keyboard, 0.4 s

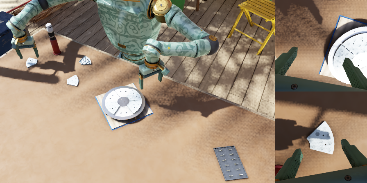R -641 923 1104, 0 100 0, -99 0 -16, 82. L 64 855 819, 0 100 0, -87 0 -50, 96. Base. Camera 976, 0 75 66, 100 0 0

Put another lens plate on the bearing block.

R> a1 f30
